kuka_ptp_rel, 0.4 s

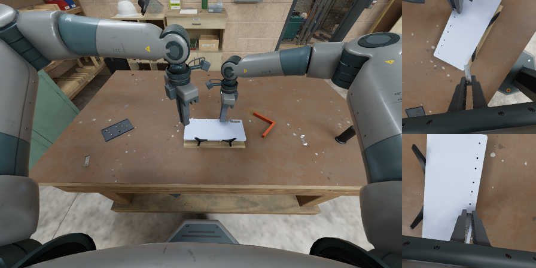R joints 101 23 -112 90 -79 71 153, 651 -100 66, 0 3 -100, 100 0 0, 13. L joints 107 27 -97 114 -76 85 32, 512 72 185, 0 1 -100, -81 -59 -1, 13. Torso joints 600. Base. Camera 133 1 560, 64 1 -77, 2 -100 0

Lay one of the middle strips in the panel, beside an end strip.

R: PTP_REL {A1 -0.10, A2 -0.06, A3 -0.01, A4 -0.14, A5 -0.05, A6 -0.04, A7 -0.07}
R: GRIP(10.1)
L: GRIP(9.7)
